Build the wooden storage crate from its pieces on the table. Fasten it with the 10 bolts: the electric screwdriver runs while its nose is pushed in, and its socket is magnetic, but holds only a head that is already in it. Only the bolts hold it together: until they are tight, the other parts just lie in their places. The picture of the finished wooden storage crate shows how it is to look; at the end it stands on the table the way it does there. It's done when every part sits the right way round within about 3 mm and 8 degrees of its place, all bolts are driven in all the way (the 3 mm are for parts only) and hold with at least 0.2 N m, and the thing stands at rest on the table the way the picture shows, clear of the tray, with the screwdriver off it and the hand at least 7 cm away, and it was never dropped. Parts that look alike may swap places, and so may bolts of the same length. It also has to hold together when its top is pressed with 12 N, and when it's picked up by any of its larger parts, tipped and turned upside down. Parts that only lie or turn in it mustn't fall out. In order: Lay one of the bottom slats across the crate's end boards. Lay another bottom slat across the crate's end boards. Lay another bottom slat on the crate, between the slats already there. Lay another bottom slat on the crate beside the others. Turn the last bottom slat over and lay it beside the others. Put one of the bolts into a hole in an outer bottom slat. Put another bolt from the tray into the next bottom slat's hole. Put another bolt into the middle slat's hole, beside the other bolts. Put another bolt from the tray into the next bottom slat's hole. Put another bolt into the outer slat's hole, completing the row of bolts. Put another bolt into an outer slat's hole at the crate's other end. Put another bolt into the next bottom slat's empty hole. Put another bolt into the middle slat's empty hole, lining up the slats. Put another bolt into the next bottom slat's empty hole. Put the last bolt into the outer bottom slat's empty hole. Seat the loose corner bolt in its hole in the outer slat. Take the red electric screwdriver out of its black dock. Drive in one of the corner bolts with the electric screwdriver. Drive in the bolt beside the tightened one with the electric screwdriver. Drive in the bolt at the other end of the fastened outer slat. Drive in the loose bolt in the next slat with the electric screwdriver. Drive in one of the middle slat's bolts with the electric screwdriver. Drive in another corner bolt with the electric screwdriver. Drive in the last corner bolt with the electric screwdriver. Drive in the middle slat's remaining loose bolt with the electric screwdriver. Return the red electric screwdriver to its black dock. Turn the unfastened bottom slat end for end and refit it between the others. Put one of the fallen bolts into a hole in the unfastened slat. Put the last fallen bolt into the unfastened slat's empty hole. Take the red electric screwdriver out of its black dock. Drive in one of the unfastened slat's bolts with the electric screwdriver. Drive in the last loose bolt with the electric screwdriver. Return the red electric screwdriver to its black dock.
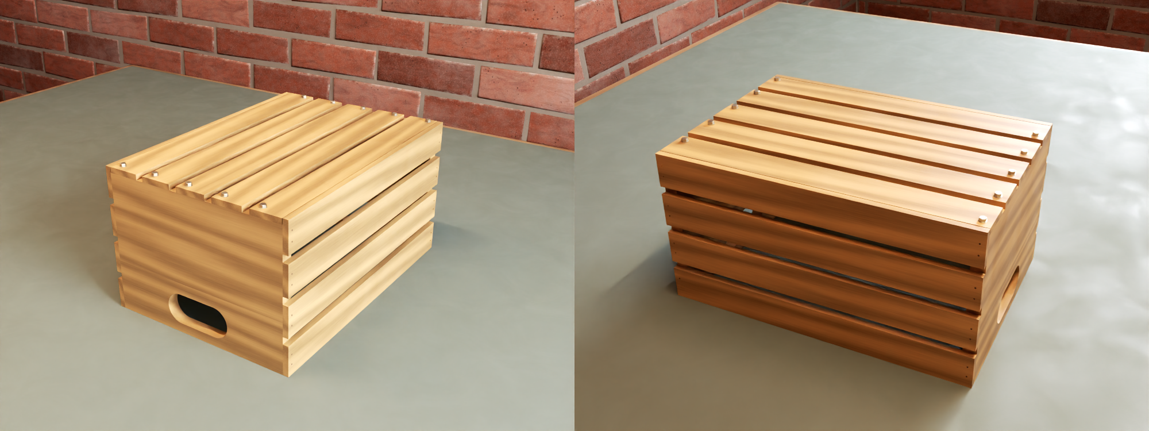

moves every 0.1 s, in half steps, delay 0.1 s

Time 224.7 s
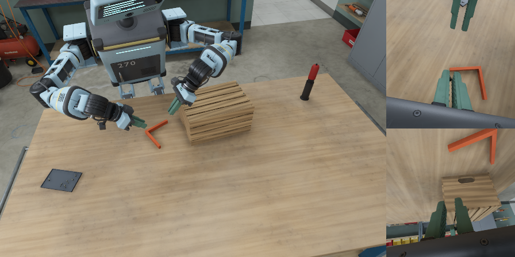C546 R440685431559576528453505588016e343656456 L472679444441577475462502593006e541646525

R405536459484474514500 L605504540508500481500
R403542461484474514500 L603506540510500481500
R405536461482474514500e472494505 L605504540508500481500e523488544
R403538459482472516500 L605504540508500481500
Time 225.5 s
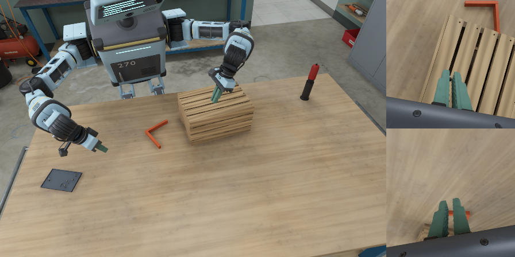C546 R398701412531592524420512559010e331656459 L519681462465592485463501593006e552643545

R404540457484474514500 L606504542508500481500
R406540457484474514500e483498506 L605506540508500481500
R406538455482474514500 L603504538508500481500
R404536455482474514500 L586508532506500483500
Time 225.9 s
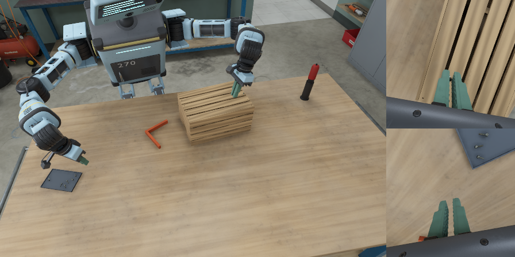C546 R377710403518597517409510541010e326656461 L542682471478597490463501593006e554642552

R405538459484474514500 L555518522505500487500
R409538460484476514500 L529526511
R419540463483478512500 L510528503502500498500e500502504
R440540473487482510500 L502522500
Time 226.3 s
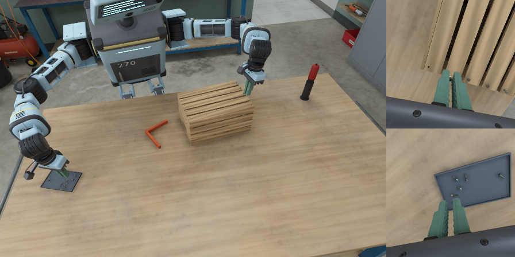C546 R356718394506600506402504521010e323658462 L555685477487599494463501593006e555643555

R470540485
R493532495498498502500
L500500500
R500502500
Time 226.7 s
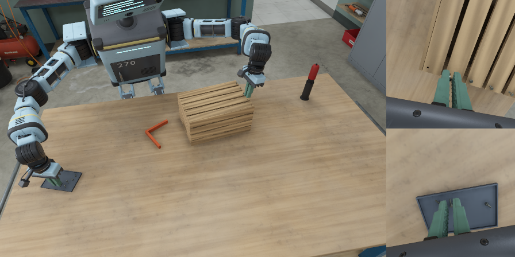C546 R348727390501600501401501513010e322662463 L556688477487599494463501593006e555643556

hold
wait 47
L500502500
L500506500
L500510500
